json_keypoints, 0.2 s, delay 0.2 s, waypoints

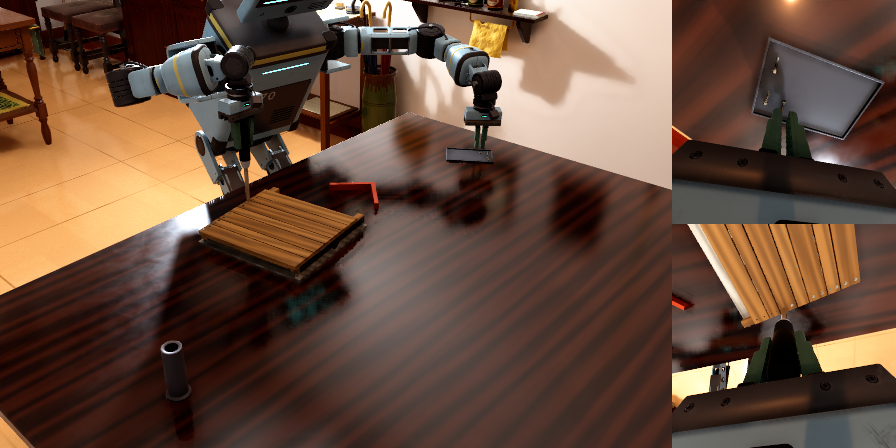R 476 -337 219, 1 0 -100, 17 -99 0, 29. L 581 471 31, 0 0 -100, -65 -76 0, 8. Base. Camera 1921 -1150 920, -69 53 -50, 61 79 0
{"right": {"points": [475.5, -336.7, 339.3, 472.1, -312.8, 219.2, 480.5, -361.3, 219.4]}, "left": {"points": [581.0, 471.2, 151.3, 571.8, 460.6, 31.4, 589.7, 481.6, 31.3]}, "base": [0.0, 0.0, 0.000]}

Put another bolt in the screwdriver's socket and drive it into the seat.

{"right": {"points": [475.2, -336.6, 337.4, 474.6, -327.3, 217.4, 478.0, -347.0, 217.5]}, "left": {"points": [580.8, 471.4, 151.4, 571.3, 460.2, 31.4, 589.9, 482.2, 31.3]}, "base": [-0.1, 0.4, 0.000]}
